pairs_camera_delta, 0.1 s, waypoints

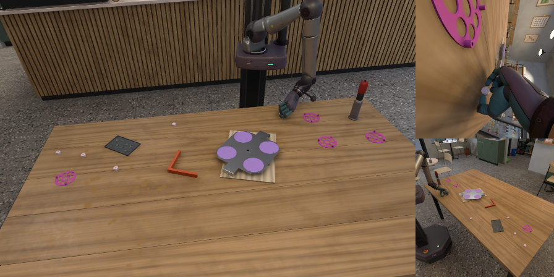R 376 -130 1533, -70 49 52, -14 62 -77, 15, tips 17 26 107, 17 68 108, 6 43 74, -10 40 66, -22 39 60. Base. Camera 877, -4 -78 -62

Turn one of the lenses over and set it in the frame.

position x=+1 y=+0 z=+0 rotation rx=-0.1 ry=-0.1 rz=+0.1 thumb thumb_x=+0 thumb_y=-1 thumb_z=+0 index index_x=+0 index_y=+0 index_z=+0 middle middle_x=+0 middle_y=+1 middle_z=-1 ring ring_x=+0 ring_y=+0 ring_z=+0 little little_x=+0 little_y=+0 little_z=+0
